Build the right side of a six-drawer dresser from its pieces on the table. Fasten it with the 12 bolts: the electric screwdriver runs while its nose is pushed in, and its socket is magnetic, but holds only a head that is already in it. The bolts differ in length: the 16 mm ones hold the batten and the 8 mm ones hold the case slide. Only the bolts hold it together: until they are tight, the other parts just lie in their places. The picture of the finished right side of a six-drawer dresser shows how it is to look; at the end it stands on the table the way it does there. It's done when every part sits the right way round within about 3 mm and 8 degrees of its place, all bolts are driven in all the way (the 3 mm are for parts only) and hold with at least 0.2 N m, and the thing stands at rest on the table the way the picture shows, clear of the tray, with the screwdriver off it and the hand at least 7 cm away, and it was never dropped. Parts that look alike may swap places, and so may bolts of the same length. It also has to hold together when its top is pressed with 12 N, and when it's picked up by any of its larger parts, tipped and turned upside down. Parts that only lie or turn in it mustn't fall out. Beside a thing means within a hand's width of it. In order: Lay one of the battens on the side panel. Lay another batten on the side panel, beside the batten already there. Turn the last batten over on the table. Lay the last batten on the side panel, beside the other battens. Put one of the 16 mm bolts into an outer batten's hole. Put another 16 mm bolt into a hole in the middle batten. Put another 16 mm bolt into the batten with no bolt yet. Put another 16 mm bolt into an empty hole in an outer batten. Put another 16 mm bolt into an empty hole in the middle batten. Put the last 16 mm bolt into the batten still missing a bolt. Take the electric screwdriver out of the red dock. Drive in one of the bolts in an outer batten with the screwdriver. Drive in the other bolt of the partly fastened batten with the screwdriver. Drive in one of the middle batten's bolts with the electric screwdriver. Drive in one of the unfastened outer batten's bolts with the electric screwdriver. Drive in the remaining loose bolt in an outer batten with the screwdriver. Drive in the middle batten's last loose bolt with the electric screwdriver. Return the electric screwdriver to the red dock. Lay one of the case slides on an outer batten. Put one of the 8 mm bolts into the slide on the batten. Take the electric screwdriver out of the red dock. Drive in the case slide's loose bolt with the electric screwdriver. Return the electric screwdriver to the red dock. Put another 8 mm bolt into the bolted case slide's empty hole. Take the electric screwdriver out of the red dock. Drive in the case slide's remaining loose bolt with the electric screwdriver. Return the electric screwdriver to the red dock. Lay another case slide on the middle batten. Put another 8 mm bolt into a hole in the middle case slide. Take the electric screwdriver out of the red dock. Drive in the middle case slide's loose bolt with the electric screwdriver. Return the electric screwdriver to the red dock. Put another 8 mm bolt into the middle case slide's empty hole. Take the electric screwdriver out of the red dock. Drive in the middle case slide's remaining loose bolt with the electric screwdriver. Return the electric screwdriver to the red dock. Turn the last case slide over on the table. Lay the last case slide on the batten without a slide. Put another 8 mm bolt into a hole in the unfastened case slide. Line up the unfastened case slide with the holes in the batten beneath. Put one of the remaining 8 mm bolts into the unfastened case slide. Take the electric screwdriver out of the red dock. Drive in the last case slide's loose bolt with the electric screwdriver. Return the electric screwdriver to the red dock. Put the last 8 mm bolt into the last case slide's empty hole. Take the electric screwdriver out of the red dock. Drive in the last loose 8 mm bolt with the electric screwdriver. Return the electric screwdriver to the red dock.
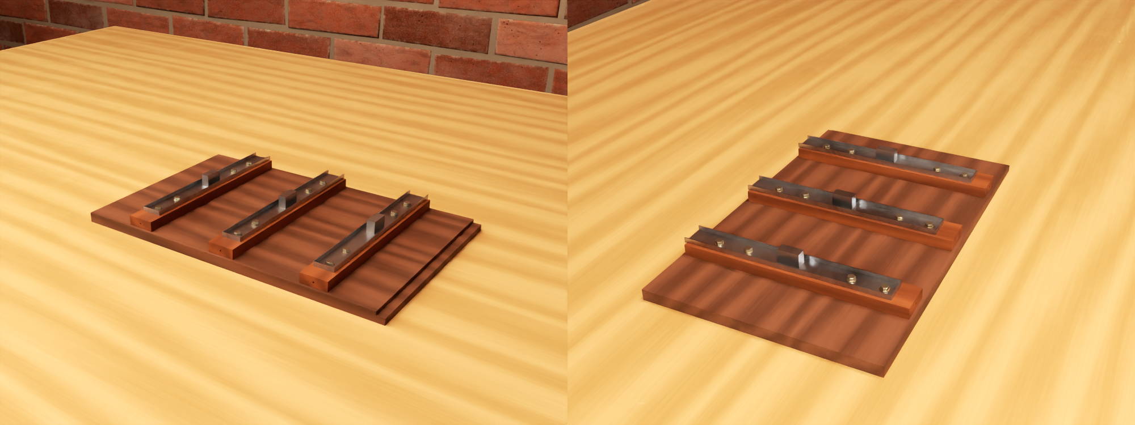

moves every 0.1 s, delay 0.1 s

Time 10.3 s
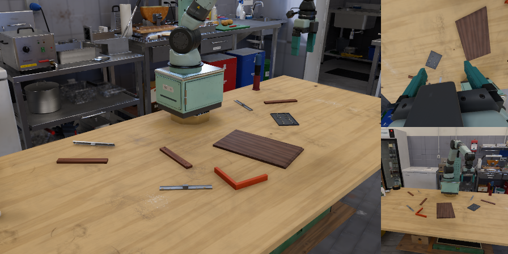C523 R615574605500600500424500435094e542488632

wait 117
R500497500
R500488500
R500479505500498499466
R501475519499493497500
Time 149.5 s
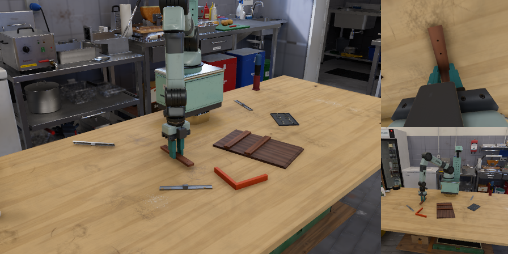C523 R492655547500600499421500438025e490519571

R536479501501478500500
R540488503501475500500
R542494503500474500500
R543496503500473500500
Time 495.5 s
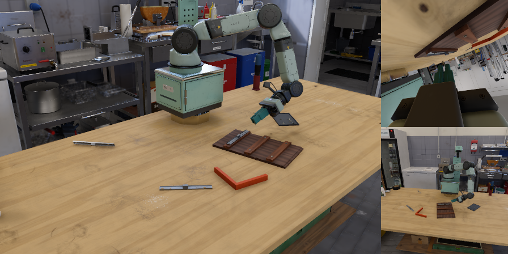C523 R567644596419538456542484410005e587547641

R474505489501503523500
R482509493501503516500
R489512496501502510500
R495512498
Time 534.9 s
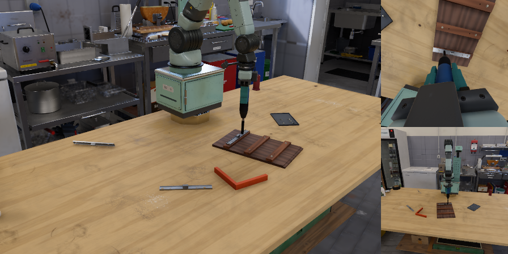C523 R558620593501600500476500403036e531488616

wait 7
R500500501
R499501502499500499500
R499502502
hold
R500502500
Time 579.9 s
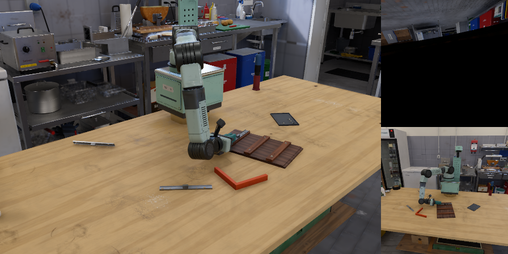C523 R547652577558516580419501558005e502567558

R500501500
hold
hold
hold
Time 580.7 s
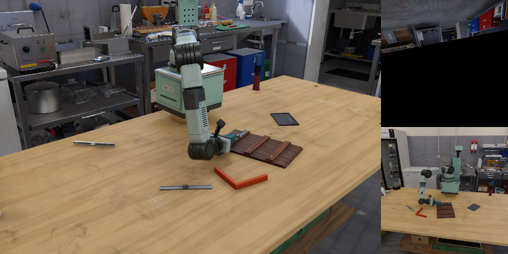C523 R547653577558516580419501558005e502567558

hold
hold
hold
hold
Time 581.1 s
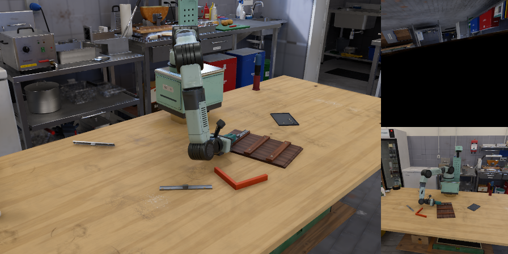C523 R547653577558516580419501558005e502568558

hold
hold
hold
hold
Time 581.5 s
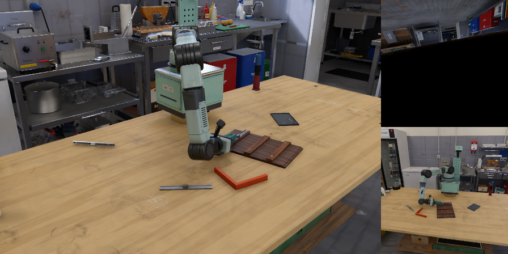C523 R547653577558516580419501558005e502568558

hold
hold
R500500501499499501500
R500501501
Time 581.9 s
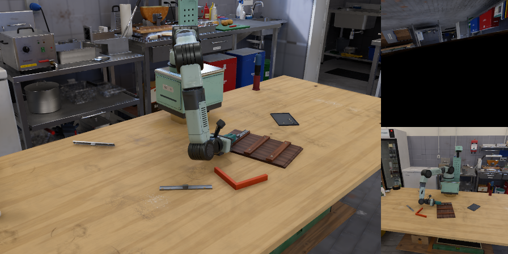C523 R547653577558516580419501558005e502567558

hold
R500501500
hold
hold
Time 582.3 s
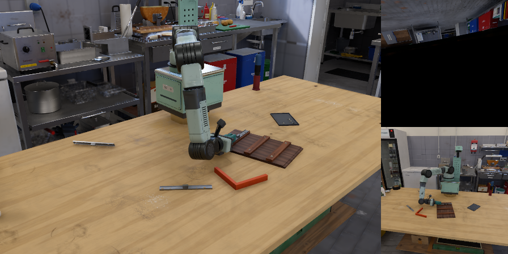C523 R547653577557517581418501557005e502567558

hold
hold
hold
hold
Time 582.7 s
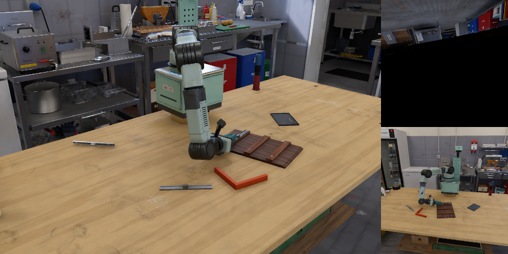C523 R547653577557517581418501557005e502567558

hold
hold
hold
hold
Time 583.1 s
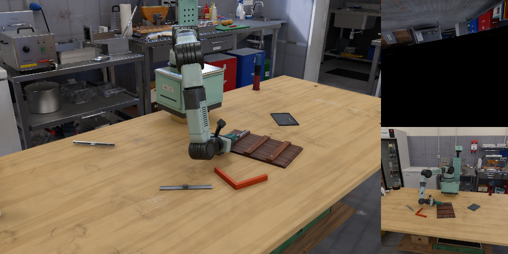C523 R547653577557517581418501557005e502567558

hold
hold
hold
hold
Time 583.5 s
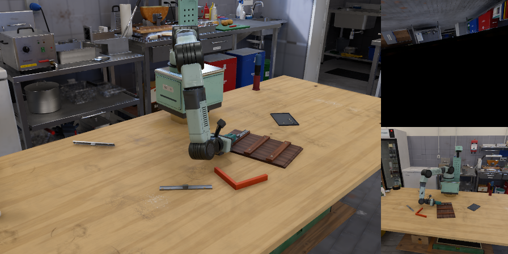C523 R547653577557517581418501557005e502567558

R500501500500501500490
R500500500
R500500500500500500514
R500500500500500500511
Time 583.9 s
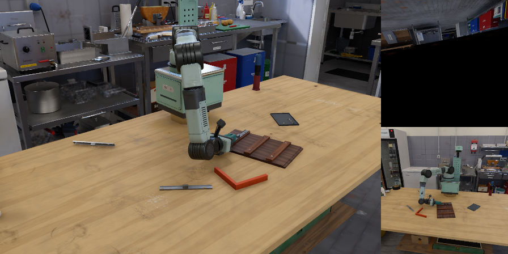C523 R547653577557516580419501558005e502567558

hold
R500500500
hold
R500499500
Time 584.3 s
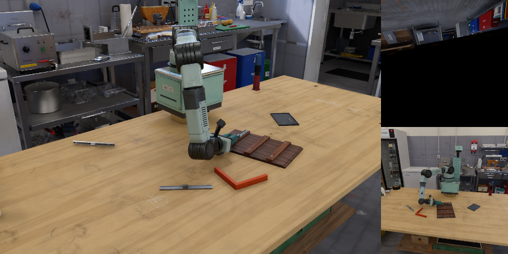C523 R547653577557516580419501558016e502567558

R500497500
R500495500
R500495500500500500510
R500496500
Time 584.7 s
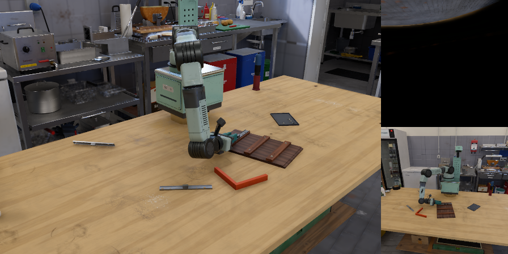C523 R547651577557517580419501558016e502566558

R500497500
hold
hold
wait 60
R500498500
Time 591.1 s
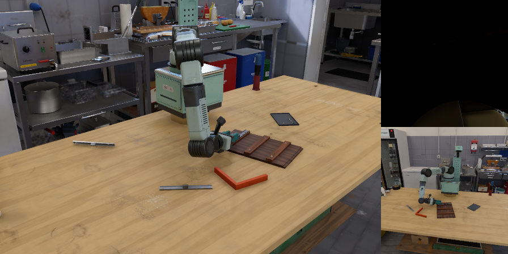C523 R547650577557516580419501558026e502565558

R501489500
R502478501500499501500
R504466504499498501500
R507458508498496502536
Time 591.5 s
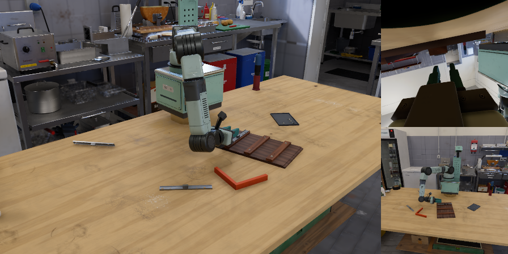C523 R548641578556517581418500557026e502555558

R512456513497494504500
R516458518496492505500
R521462523495490506500
R525468527494488506500
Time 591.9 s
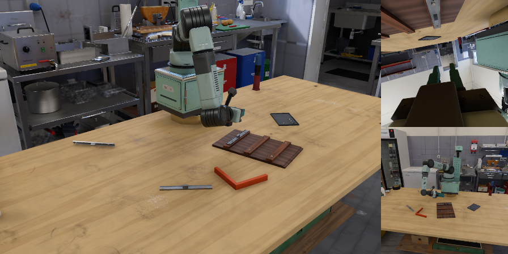C523 R554623585545527585412497548026e511533565

R527472531492487507500
R526476532491486507500
R526479534491486506500
R526482536490486506500
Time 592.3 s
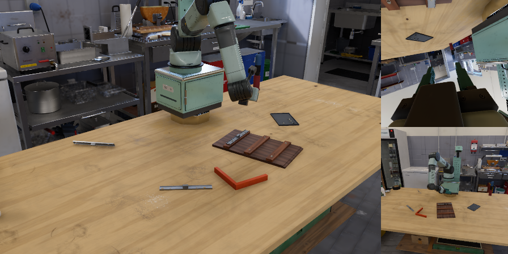C523 R566612599524541588405493529062e525517577

R526485537489486506500
R528486538488485505500
R528489537489486504500
R528490539489486503500
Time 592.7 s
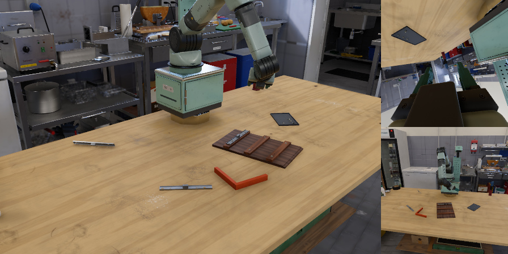C523 R576607613504556583401489512062e534508589

R525492539488487502500
R524493541488487501500
R522495542489488501500
R522496544489488500500
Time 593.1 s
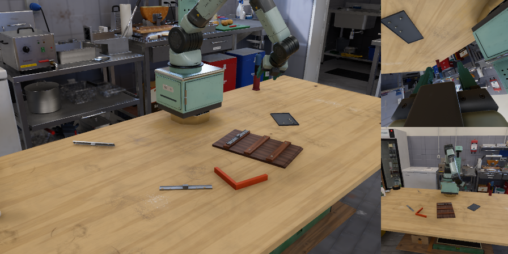C523 R588603633485570569401486492062e546500609

R521496545489488499500
R521497546489488498500
R520498546489489498500
R520499547490489497500
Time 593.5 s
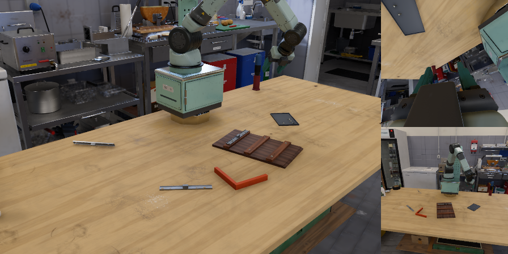C523 R598602653475581553404486477062e553498624

R518498546491489496500
R516498545491490496500
R515499547491490496500
R514502548492491496500
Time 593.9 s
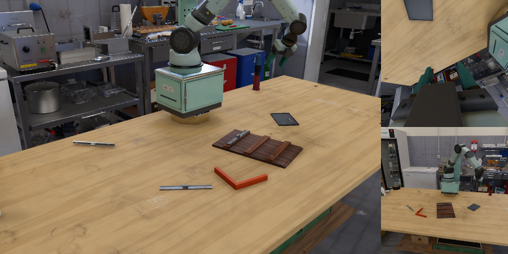C523 R604601671473588539407487465062e557498635

R512502549493491495500
R510502549493491495500
R508501550494491495500
R506499550494492494500
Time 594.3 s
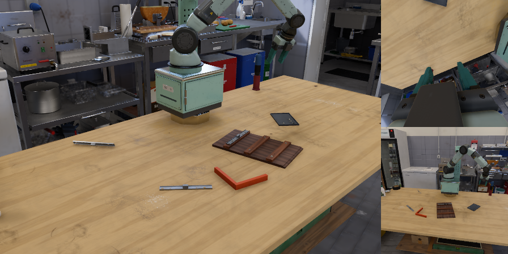C523 R610602695475594523413489452062e562501654

R506499552494492494500
R506500549495492494500
R504501551495492494500
R501501552496492494500e501513533
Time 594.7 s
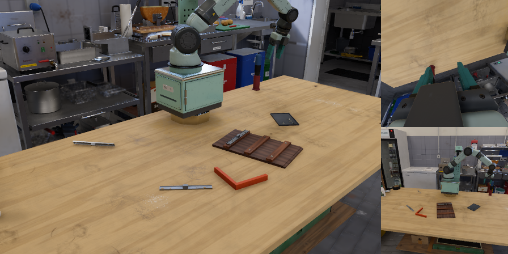C523 R612602718481597512418492443062e563505670

R498500550496493494500
R496498549496493494500
R495497549497493494500
R493497552497493494500
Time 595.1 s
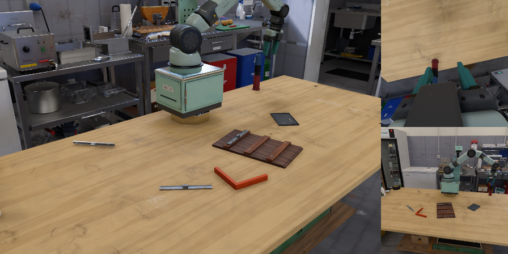C523 R610601740489599505425495434062e562511685

R492500551497493494500
R490503549498493494500
R490503542499495494500
R491503535499496495500
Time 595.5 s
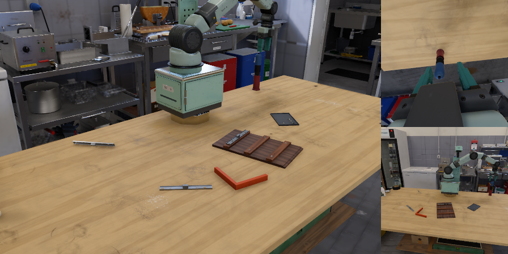C523 R606602760497600501431499428062e558519700

R494505524499497497500
R496507514
R499504506500499499500
hold
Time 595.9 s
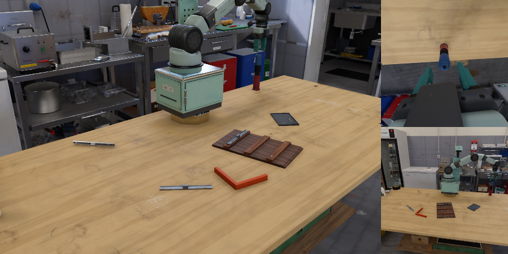C523 R604604768500600500433500425062e557523705

hold
R500500500
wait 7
R499502500
R499511501
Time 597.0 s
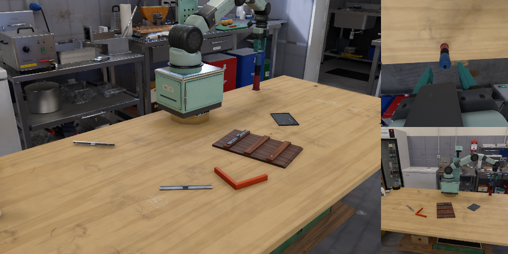C523 R604604768501600500433500425062e556523705

R498522501500500501500
R498530500
R499533500500500500488
R500530500
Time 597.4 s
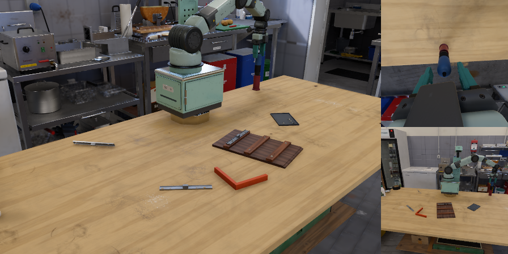C523 R604616768500600500434500425062e558528707

R500525500
R501517500
R500513500
R500506500
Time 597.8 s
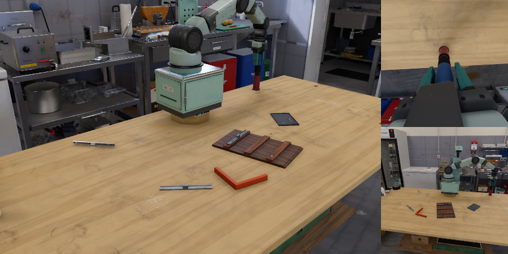C523 R604624768500600500434500425050e559532708

R500502500
hold
R500500500500500500460
R500500500500500500460
R500500500500500500460
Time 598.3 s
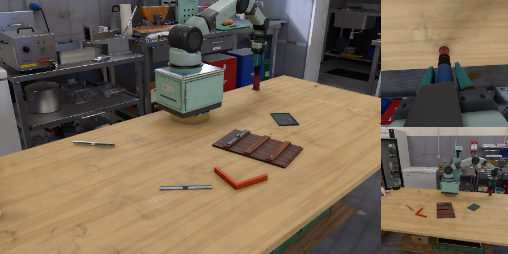C523 R604625768500600500434500425050e559532708

R500500500500500500460
R500500499500500500464
hold
hold
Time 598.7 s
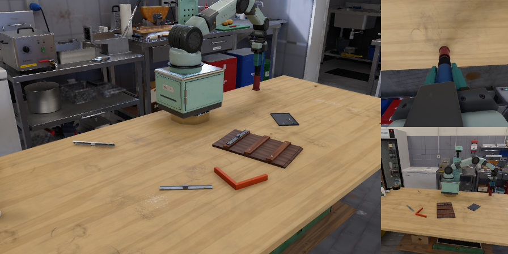C523 R604625768500600500434500425036e559532708

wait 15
R500498500
R500488500
R501475500
R502461501
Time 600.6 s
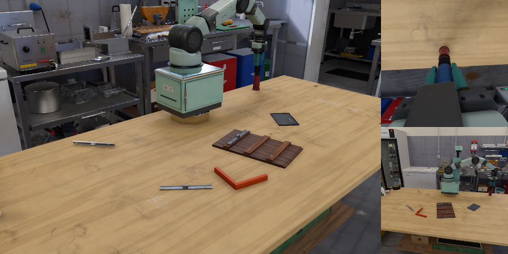C523 R604622768500600500434500425036e559530707

R502452499
R503448493500502500500
R504452483500504500500
R508467468500507500500
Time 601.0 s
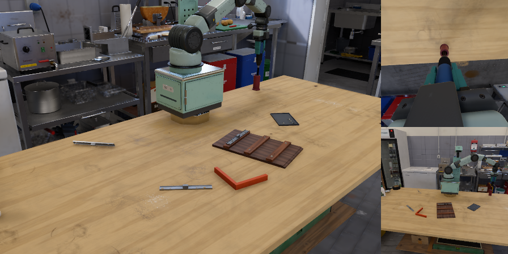C523 R605602766500600500432500427036e556519703

R512480455500511500500e502472468
R513487449500513501500
R511490449500513500500
R509492450500513500500
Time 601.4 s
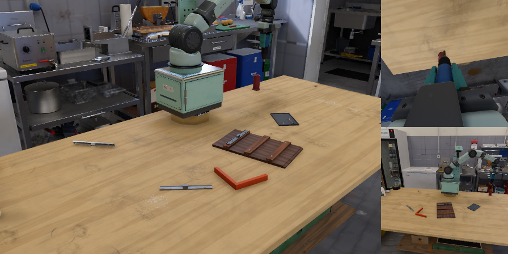C523 R610594747500600500421500439036e556507689

R507493449500513500500
R505496448499513500500
R503498446499514500500
R501498449500514501500
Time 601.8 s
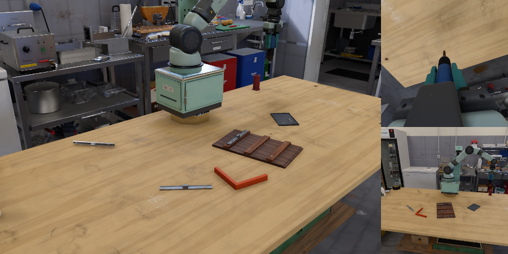C523 R613592727500600500412500453036e554500680

R500499449500514500500
R498499448500514500500
R496499447500515500500
R495498447499516500500
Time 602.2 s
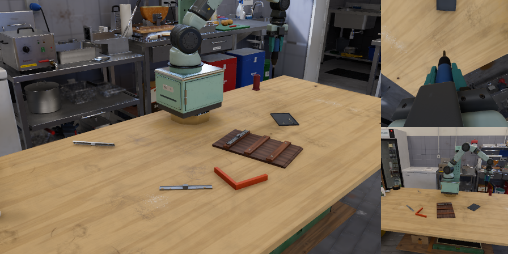C523 R612592701500600501403500476036e548492667

R493498450499516501500
R491498450500516501500
R489498448500517500500
R487498449500517500500
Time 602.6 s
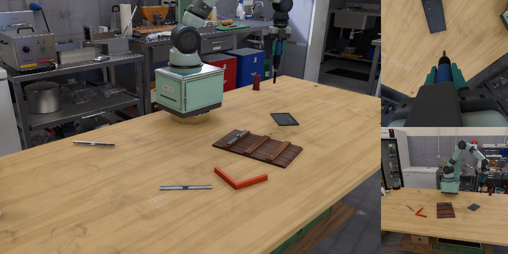C523 R609592678500600501400500501036e543487659

R486497448500517500500
R484497449500518500500
R482497452499518500500
R480497451499519500500
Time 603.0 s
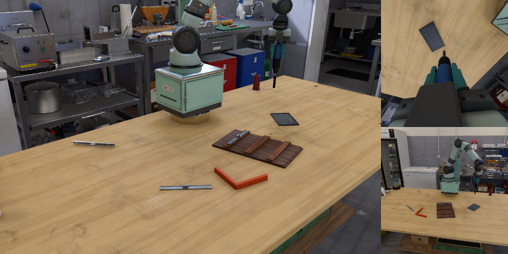C523 R602591656500600501404500527036e536483652

R479497452500520500500
R477499454500520500500
R476501456500520501500
R473501456500521501500
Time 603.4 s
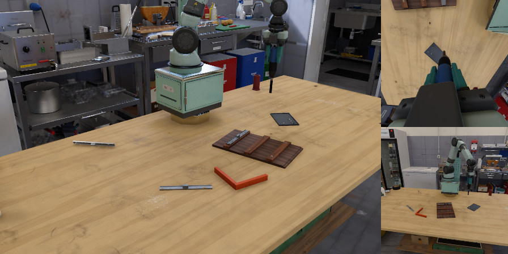C523 R593591636500600501416500554036e529480647

R472500456499521500500
R471499455499522500500
R471499457500522500500
R470502459500523500500
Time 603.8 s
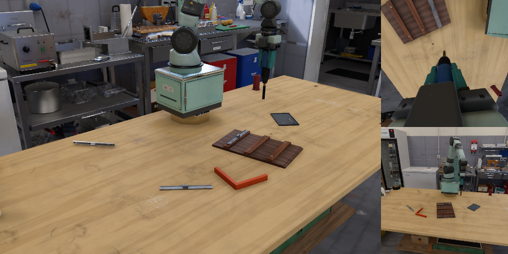C523 R580591616500600500438500579036e524479642

R469505461500523501500
R470505462500523500500
R468505462500523500500
R468505465500523500500
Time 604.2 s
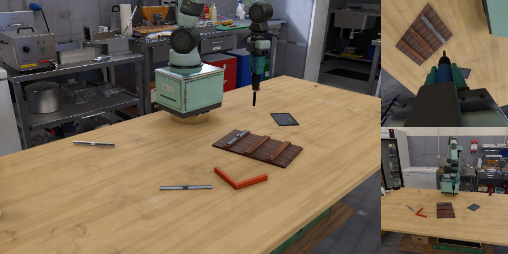C523 R567593599501600501469500595036e522479638

R468508467499523501500
R468513467499523501500
R469519468500521500500
R472525472500518500500
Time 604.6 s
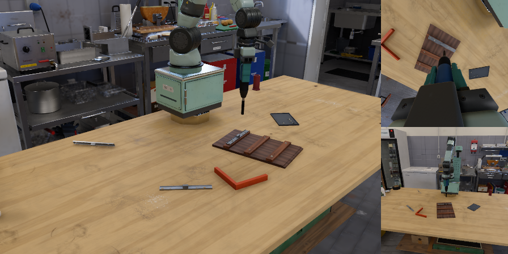C523 R553598584500600500504500600036e525481631

R478528478500514500500
R486527487500509500500
R493523494499504500500
R498517498
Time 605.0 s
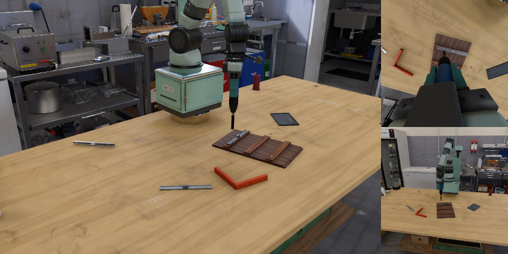C523 R544611576501600500522500598036e531486621

R500511500500500500500
R500506501
R500501501
hold
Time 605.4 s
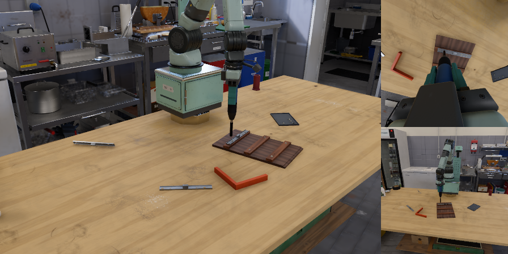C523 R544615576501600500522500597036e533488618

hold
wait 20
R500500500
R501502499
R502503499
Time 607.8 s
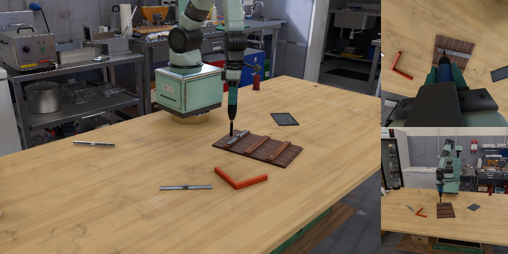C523 R544616576501600500522500598036e533488618

R502503500
R502502500
R502502500
R502502499
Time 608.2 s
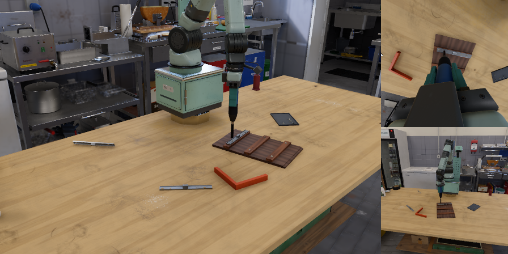C523 R545617576501600500522500597036e534489617

hold
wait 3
R500500500
hold
R500500500
